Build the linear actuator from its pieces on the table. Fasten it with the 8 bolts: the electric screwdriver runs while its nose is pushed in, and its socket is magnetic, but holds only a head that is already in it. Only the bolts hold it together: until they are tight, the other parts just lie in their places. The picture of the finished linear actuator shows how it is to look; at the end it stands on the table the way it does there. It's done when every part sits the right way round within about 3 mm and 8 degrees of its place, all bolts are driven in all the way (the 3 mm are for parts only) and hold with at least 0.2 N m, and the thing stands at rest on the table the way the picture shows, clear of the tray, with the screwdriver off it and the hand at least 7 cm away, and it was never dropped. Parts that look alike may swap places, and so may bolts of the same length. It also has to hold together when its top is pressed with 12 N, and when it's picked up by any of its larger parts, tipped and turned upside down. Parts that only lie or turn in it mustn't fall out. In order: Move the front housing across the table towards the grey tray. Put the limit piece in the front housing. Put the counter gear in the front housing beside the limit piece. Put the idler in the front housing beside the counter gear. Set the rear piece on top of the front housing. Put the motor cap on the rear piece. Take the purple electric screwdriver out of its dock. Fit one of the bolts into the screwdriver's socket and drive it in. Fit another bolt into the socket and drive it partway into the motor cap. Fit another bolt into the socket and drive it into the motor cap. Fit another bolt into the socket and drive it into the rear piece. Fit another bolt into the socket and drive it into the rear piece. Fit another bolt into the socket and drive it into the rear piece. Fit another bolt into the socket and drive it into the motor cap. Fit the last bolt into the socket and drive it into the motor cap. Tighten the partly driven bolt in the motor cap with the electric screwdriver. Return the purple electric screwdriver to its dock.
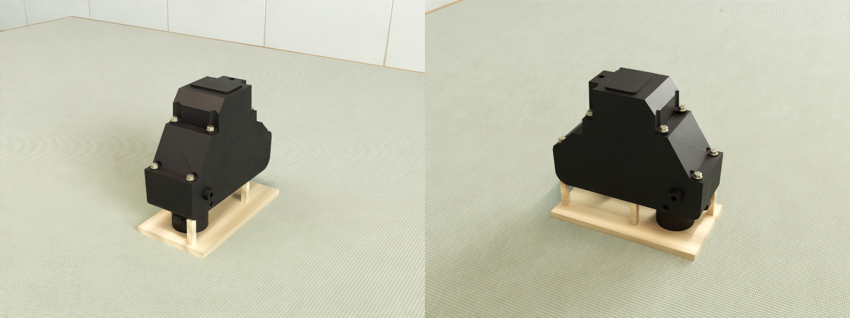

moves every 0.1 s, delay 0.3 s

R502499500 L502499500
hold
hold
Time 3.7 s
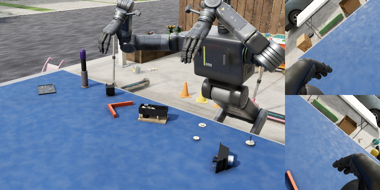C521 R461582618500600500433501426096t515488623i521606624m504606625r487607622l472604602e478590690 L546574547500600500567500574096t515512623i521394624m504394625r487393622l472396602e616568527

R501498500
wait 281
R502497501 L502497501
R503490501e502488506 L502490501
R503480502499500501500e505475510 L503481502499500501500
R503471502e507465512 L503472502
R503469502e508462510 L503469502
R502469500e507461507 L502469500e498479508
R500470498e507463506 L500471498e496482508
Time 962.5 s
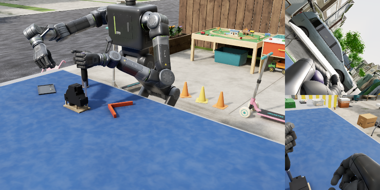C521 R387606617552586502504500400000t518537607i518557608m506543574r490540566l479539560e373581715 L409589611401491505504515599000t536437603i520464569m506465569r491469564l478468559e526632647

L501506500r500490490
hold
hold
Li501490487r499490490
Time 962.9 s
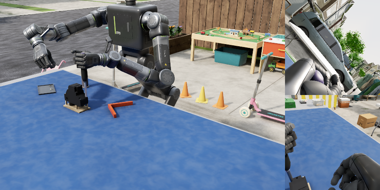C521 R387606617552586502504500400000t518537607i518557608m506543574r490540566l479539560e373581715 L408589611401491505504515599000t536437603i520464569m506465569r491469564l478468559e526632647

L500506500
hold
L501506500
hold
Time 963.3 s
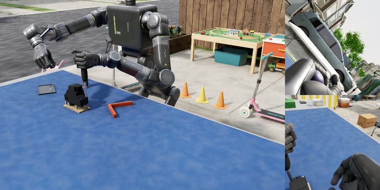C521 R387606617552586502504500400000t518537607i518557608m506543574r490540566l479539560e373581715 L409589611401491505504515599000t536437603i520464569m506465569r491469564l478468559e526632647

hold
hold
L501506500
hold
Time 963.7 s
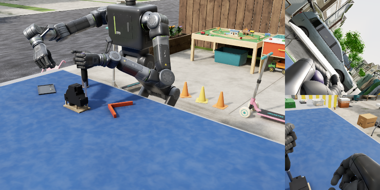C521 R387606617552586502504500400000t518537607i518557608m506543574r490540566l479539560e373581715 L409589611401491505504515599000t536437603i520464569m506465569r491469564l478468559e526632647

hold
L500506499r498490490
Ll499491489
L500507500m500491491
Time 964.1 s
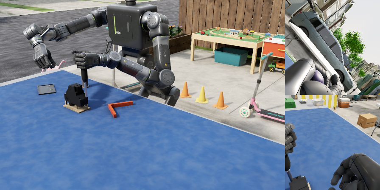C521 R387606617552586502504500400000t518537607i518557608m506543574r490540566l479539560e373581715 L409589611401491505504515599000t536437603i520464569m506465569r491469564l478468559e526632647

hold
hold
Lr499490490
Li501491486
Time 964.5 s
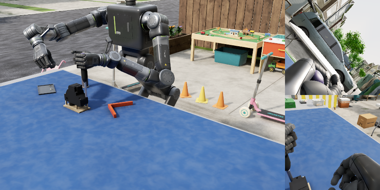C521 R387606617552586502504500400000t518537607i518557608m506543574r490540566l479539560e373581715 L408589611401491505504515599000t535437603i520464569m506465569r491469565l478468559e526632647

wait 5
L501506500
L501491500l500490488
L502468500
L502457500e492484475
R501498502 L502463502
L501481503
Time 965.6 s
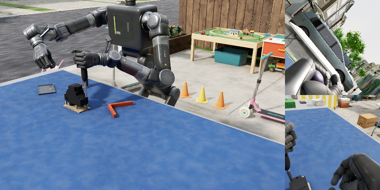C521 R387606617552585502504500400000t518537607i518557608m506543574r490540566l479539560e373581715 L408588611400492505504514599000t535437603i520464569m506465569r491469564l478468559e526631647

L501491502
hold
Lr500490490
hold
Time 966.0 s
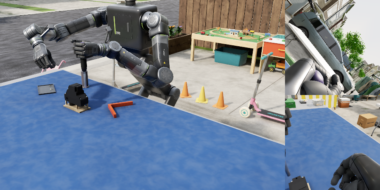C521 R387606617552586502504500400000t518537607i518557608m506543574r490540566l479539560e373581715 L409576611401490505504513599000t535437603i520464569m506465569r491469564l478468559e523627639

hold
Ll499491489
hold
Lm499490492r499490490
hold
hold
Lm500490492
hold
hold
hold
hold
Li502490487
hold
hold
hold
Lm500490492l500490489
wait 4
Lr499490491
hold
hold
hold
Ll499491489
hold
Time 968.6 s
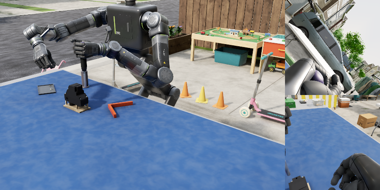C521 R387606617552586502504500400000t518537607i518557608m506543574r490540566l479539560e373581715 L409576611401490505503513599000t535437603i520464569m505465569r491469564l478468559e523627639

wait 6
Li501490487
hold
hold
hold
hold
hold
Lr498490490
hold
hold
Lr499490490
Lm501490492
hold
hold
Ll500490489
hold
hold
Lm500491492r500490490
hold
hold
Lm499490492
hold
Lr499490490
hold
hold
Li502491486l499491490
hold
hold
hold
hold
Lm500491491
hold
hold
hold
hold
R500499503t500497500i500503500
R499501505500500501500 Ll500491489
R496504511500500502500
R492507519500501503500
R489511527500501505500
R486514535500502507500 Lm500490492
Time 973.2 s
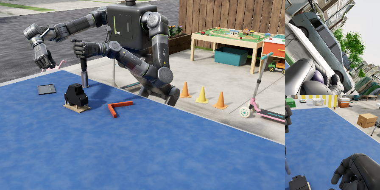C521 R387607618551586502504500400002t518535607i518560608m506543574r490540566l479539560e372581716 L409576611401490505503513599000t536437603i520464569m505465569r491469564l478468559e523627639

R484517541500502508500
R483518544500502508500
R483518544500502508500
R482519545501502509500e487504546
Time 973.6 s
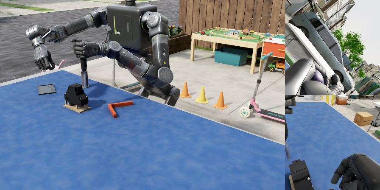C521 R382612629544590501502500400003t518534607i518560608m506543574r490540566l479539560e367585726 L409576611401490505504513599000t536437603i520464569m505465569r491469564l478468559e523627639

R482519545501502509500 Li501490487
R483518543501502509500
R483519543500502509500
R483519543500502509500 Lr498490490
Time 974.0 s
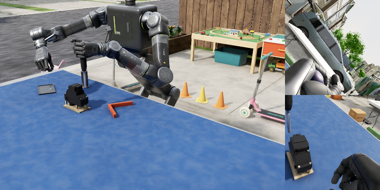C521 R374620646533594500499501400003t518534607i518560608m506543574r490540566l479539560e361589745 L409575611401490505504513599000t536437603i520464569m505465569r491469564l478468559e523627639

R483520545500502509500
R483519546501502509500
R483518545501502509500 Ll499492489
R483517545501502509500 Lr499490490
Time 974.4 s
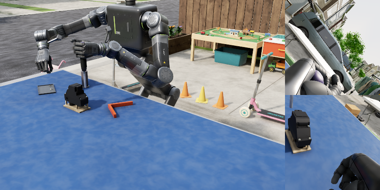C521 R367628664521598499496500400003t518534607i518560608m506543574r490540566l479539560e359590763 L409576611401490505504513599000t535437603i520464569m505465569r491469564l478468559e523627639

R483518544500502509500e505487542 Ll500493489
R483520541500502509500
R486523534500501507500
R492526521500501504500
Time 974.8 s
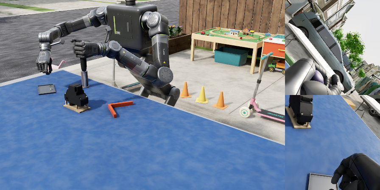C521 R359636682508600500493500400003t518534607i518560608m506543574r490540566l479539560e360588781 L409576611401490505504513599000t535437603i520464569m505465569r490469564l478468559e523627639

R498524509 Lr500490490l500492489
R500518503
R500510501
R501504500
